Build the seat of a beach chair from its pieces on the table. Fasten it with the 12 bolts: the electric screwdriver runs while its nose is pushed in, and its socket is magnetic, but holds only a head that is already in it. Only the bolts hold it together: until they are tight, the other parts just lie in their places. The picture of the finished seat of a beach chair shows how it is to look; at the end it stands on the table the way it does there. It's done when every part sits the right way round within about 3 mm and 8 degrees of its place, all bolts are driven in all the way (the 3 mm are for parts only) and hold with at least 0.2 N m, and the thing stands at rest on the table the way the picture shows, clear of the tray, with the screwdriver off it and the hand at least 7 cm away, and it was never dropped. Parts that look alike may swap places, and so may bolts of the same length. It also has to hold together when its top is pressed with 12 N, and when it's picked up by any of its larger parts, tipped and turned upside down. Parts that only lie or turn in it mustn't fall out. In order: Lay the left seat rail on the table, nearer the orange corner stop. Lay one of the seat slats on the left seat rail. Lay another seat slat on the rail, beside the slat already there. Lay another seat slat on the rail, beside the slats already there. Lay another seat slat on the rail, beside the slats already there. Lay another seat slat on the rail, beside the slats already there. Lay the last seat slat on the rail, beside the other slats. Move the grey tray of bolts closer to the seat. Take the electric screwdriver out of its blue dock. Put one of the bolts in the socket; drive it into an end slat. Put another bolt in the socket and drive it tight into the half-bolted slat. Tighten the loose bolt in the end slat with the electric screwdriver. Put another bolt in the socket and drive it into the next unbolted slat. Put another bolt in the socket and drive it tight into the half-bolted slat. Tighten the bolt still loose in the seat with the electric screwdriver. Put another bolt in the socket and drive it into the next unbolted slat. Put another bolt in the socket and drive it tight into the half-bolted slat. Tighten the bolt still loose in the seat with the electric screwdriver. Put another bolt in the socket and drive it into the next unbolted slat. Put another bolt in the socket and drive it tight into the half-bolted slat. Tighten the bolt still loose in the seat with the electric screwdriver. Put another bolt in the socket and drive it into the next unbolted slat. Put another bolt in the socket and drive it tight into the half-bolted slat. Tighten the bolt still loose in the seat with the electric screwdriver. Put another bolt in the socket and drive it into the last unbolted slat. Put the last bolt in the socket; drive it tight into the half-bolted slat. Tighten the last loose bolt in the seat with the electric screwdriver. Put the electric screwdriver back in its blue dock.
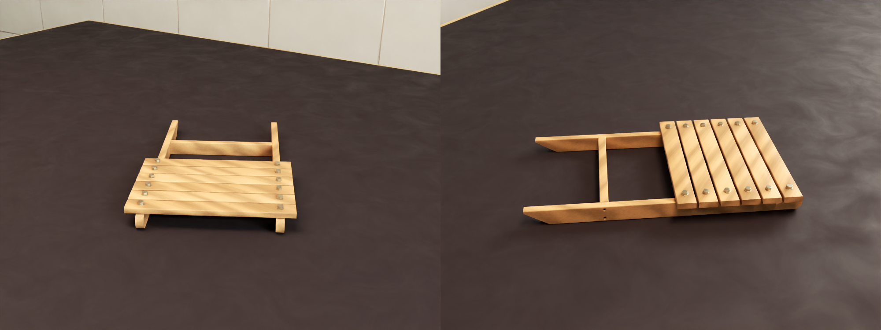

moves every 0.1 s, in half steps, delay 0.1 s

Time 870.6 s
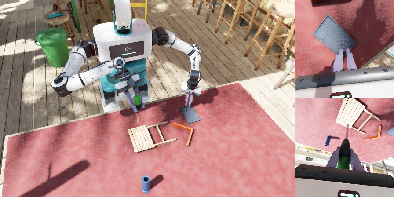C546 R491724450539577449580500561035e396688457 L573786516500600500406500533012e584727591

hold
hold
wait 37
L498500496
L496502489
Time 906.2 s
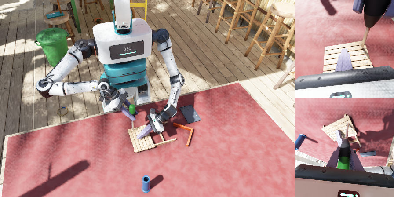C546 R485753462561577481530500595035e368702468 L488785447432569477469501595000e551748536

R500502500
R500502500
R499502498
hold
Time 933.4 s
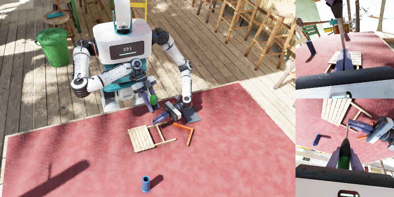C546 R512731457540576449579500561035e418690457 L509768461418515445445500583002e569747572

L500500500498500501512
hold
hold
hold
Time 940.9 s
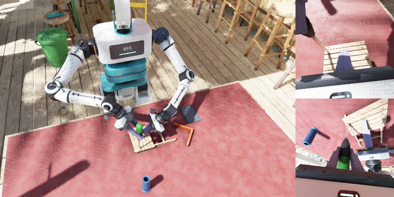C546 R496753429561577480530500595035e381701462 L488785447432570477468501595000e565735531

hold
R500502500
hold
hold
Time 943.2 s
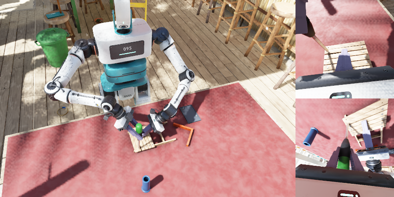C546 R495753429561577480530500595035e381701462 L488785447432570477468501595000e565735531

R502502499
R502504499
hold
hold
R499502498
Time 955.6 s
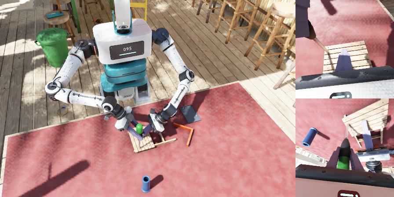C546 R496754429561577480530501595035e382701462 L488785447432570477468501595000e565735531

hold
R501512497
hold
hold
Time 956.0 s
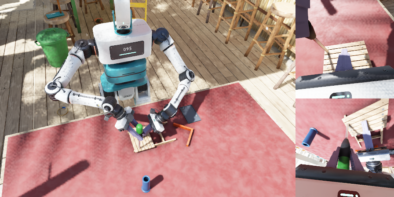C546 R496755429561577480530500595035e382702462 L488785447432570477468501595000e565735531

R499512498
hold
hold
hold
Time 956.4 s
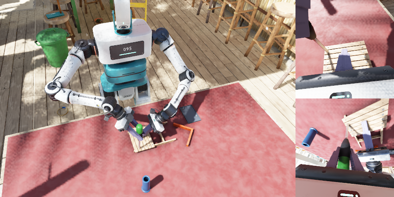C546 R496755429561577480530500595035e382702462 L488785447432570477468501595000e565735531

R501512497
R501514497
hold
hold
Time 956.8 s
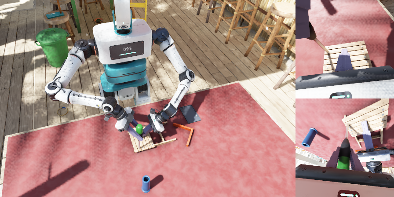C546 R496755429561577481530500595035e382702462 L488785447432570477468501595000e565735531

R500512500
hold
hold
hold
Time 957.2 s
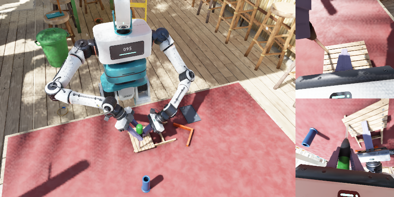C546 R496755429561577480530501595035e382702462 L488785447432570477468501595000e565735531

hold
R499512498
hold
hold
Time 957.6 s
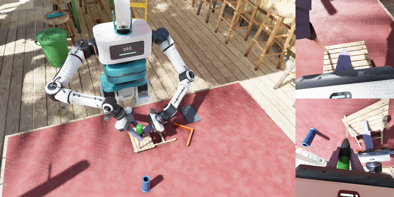C546 R496755429561576480530501595035e382702462 L488785447432570477468501595000e565735531

hold
hold
hold
hold
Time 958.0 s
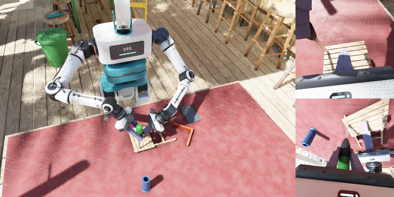C546 R496755429561576480530500595035e382702462 L488785447432570477468501595000e565735531

hold
hold
hold
hold
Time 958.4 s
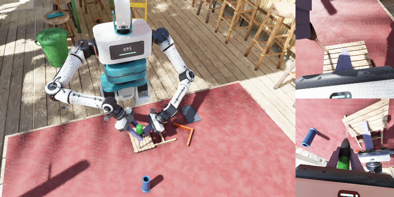C546 R496755429561576480530500595035e382702462 L488785447432570477468501595000e565735531

hold
R501510497
hold
hold
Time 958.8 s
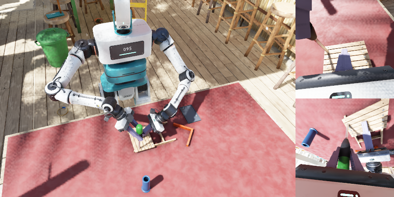C546 R496755429561577480530500595035e382702462 L488785447432570477468501595000e565735531

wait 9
R501506497
R501502497
R499500498
hold
hold
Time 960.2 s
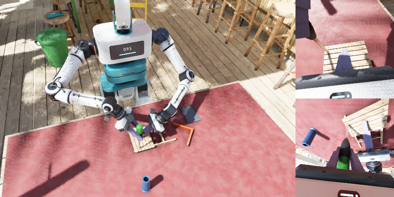C546 R496755429561577480530500595035e382702462 L488785447432570477468501595000e565735531

R502502499
hold
hold
hold
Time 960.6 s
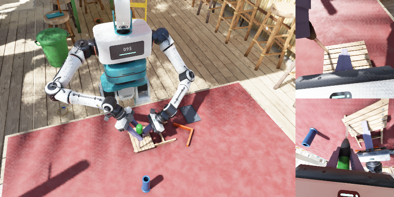C546 R496755429561577480530500595035e382702462 L488785447432570477468501595000e565735531

hold
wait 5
R499498498
R496492502
R490482508
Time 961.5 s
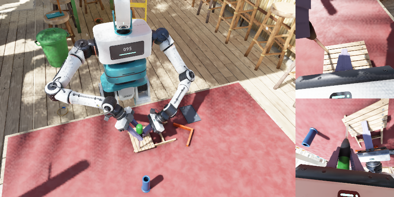C546 R496755429561576480530500595035e381702462 L488785447432570477468501595000e565735531

R478472519
R463474536
R456482556
R458490573
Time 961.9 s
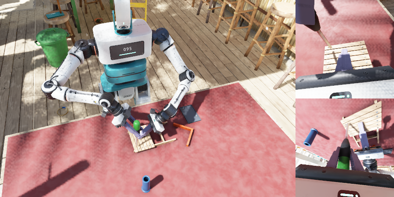C546 R491751434561577480530500595035e376700464 L488785447432570477468501595000e565735531

R467496582502498499500e456492524
R483502580
R496504571
R505506559
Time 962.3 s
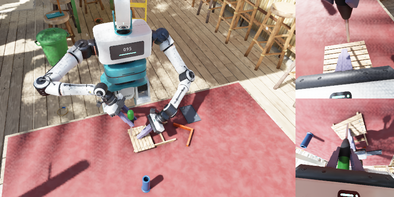C546 R483749451562576480530500595035e366699469 L488785447432570477468501595000e565736531

R509506545
R509504529
R507504517
hold
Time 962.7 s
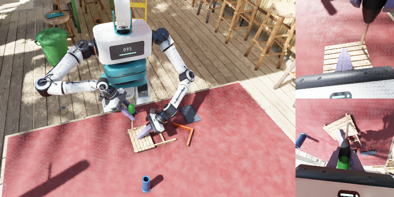C546 R484751461562576481530500595035e367701468 L488785447432570477468501595000e565736531

hold
hold
R499498498
hold
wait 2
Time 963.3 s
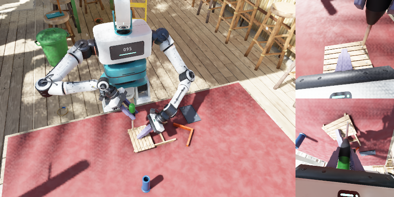C546 R485751462562576481530500596035e367701468 L488785447432570477468501595000e565736531

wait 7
R499502498
R499508498
R501510497
R501508497
R500508500
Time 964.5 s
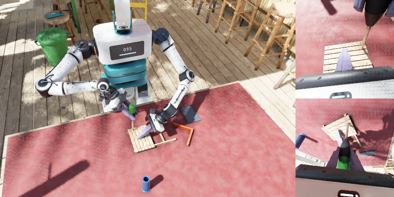C546 R485752462562576481530500595035e367702469 L488785447432570477468501595000e565736531

R498506501
R500504500
R499506498
R500508500
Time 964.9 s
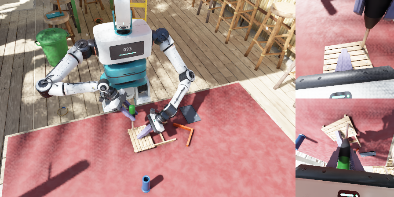C546 R485754462562576481530500595035e367703469 L488785447432570477468501595000e565736531

R500510500
R500510500
R499510498
hold
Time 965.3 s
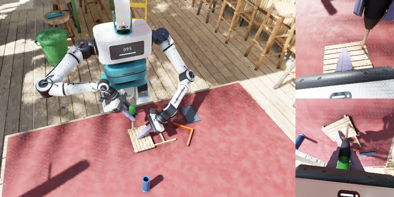C546 R485754462562576481530500596035e367703469 L488785447432570477468501595000e565736531

hold
R500508500
hold
R499508498
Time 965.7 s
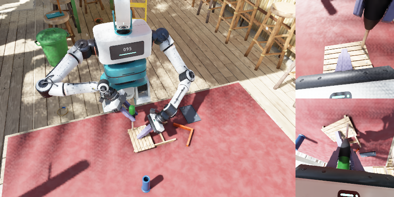C546 R485755462562576481530500596035e367703469 L488785447432570477468501595000e565736531

R501510497
hold
hold
R500508500
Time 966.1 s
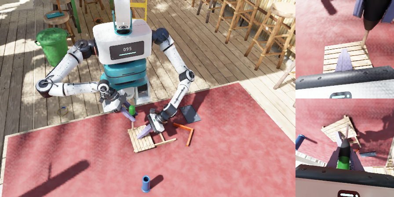C546 R485755462562576481529500596035e367703469 L488785447432570477468501595000e565736531

hold
R499510498
hold
R499510498
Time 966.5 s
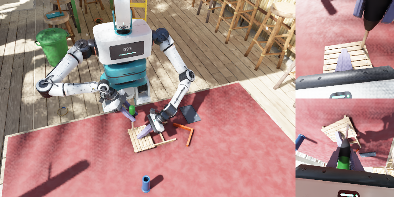C546 R485755462562576481529500596035e367704469 L488785447432570477468501595000e565736531

hold
hold
R501510497
hold
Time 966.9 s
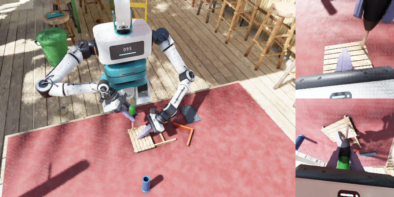C546 R484755462562576481529500596035e367704469 L488785447432570477468501595000e565736531

hold
R500510500
hold
hold
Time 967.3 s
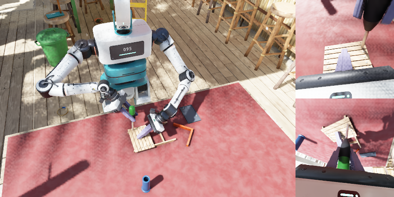C546 R485755462562576481530500596035e367704469 L488785447432570477468501595000e565736531

hold
hold
hold
hold
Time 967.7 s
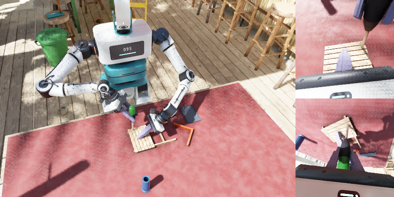C546 R485756462562576481529500596035e367704469 L488785447432570477468501595000e565736531

hold
hold
hold
hold
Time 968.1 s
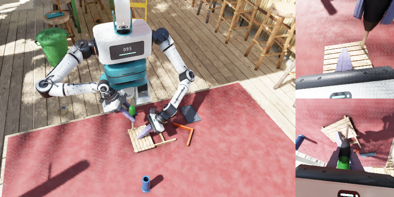C546 R485756462562576481529500596035e367704469 L488785447432570477468501595000e565736531

hold
hold
R501508497
R501506497
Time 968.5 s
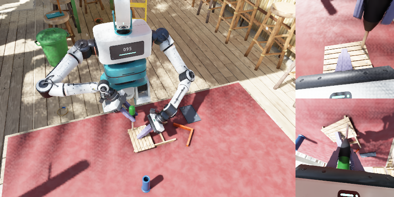C546 R485756462562576481529500596035e367704469 L488785447432570477468501595000e565736531

R499502498
R499498498
hold
hold
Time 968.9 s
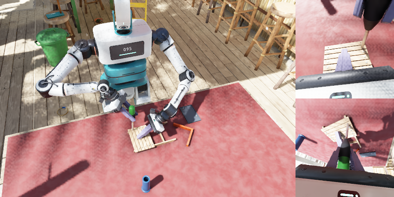C546 R484755462562576481530500596035e367704469 L488785447432570477468501595000e565736531

hold
hold
hold
hold
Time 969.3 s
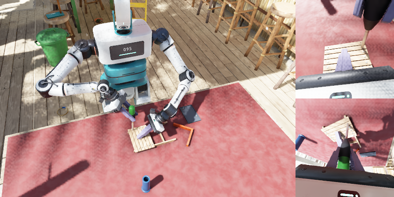C546 R484755462562576481530500596035e367704469 L488785447432570477468501595000e565736531

hold
R501500497
hold
hold
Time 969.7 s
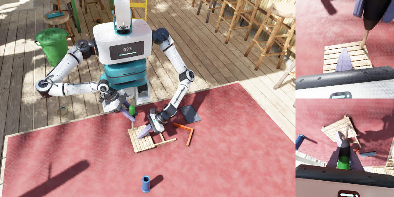C546 R484755462562576481530500596035e367704469 L488785447432570477468501595000e565736531

hold
hold
hold
hold
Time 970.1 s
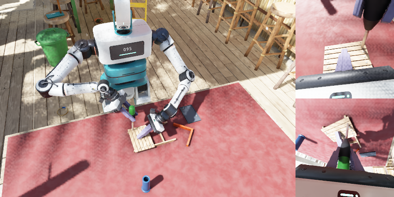C546 R484755462562576481530500596035e367704469 L488785447432570477468501595000e565736531

hold
hold
hold
hold
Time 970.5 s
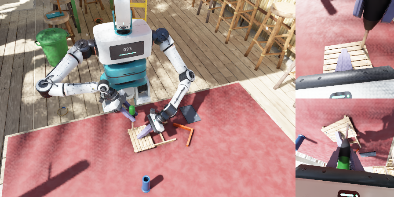C546 R485755462562576481530500596035e367703469 L488785447432570477468501595000e565736531

hold
hold
hold
hold
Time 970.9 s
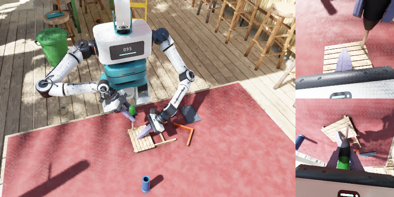C546 R485755462562576481530499596035e367703469 L488785447432570477468501595000e565736531

hold
hold
hold
hold
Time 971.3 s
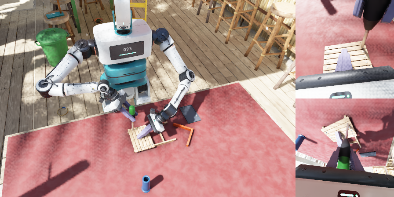C546 R485755462562576481530499596035e367703469 L488785447432570477468501595000e565736531

hold
R500500500
R500498500
R500494500
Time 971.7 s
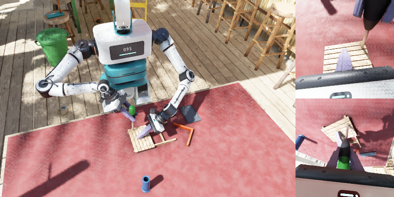C546 R485755462562576481530500596035e367704469 L488785447432570477468501595000e565736531

R499482498
R501466497
R501456497500502500500 L504520507
R503448496500506500500e508470489 L501516506
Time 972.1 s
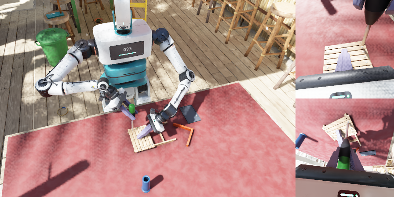C546 R485750462562576481530500595035e367702469 L488785447432570477468501595000e565736531

R504446491501514502500 L500508504
R507448484502520504500 L502494504
R512452480502530504500 L506476503503500496500
R514456476502538504500 L515460506503498496500
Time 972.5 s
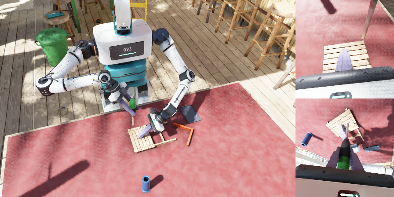C546 R486739459557578474542499591035e371696465 L489784448433571478468500595000e566735531

R515456473499540503500 L537468518506494494500
R517456472498540501500 L560482531510492490514
R516456475498538496500 L577494540516490487506
R513460477497536495500 L586502544517488486507e546468534
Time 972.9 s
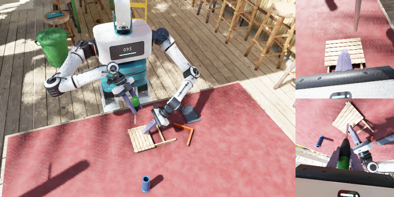C546 R490729453546578458567500574035e385691459 L498778453439576479463496593000e572731534

R509470484496526497500 L590504547516486484500
R506482490497518499500 L591502548515486482500
R503492496 L591502548516486484500
R501496497499502498500 L591502546515486485504
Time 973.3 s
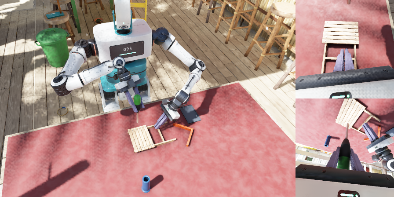C546 R491724450539577449579500561035e395687457 L518779464451585483452490587004e582724542

L591504546514486483500
L591506546515486482503
L591504546514486483500
L593502545513484482500
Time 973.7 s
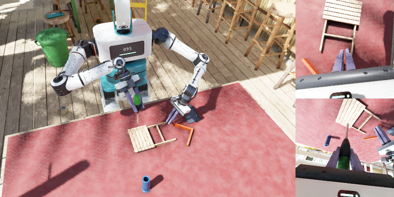C546 R491724450539576449580500560035e395687457 L538780474463592488441487580008e589718552

L594504546513484482500e524464539
L592504547511484483500
L591502548510484481500
L592504547510484481503
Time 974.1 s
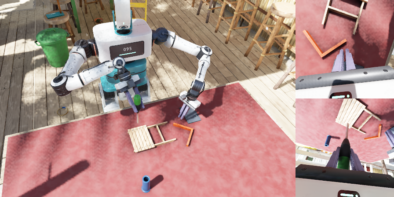C546 R491724450539576449580500561035e395687457 L559780485477597492430490571008e594711562

L594504546510484481500
L594502546510484481505
L588504543508484482500
L580508541506486483500
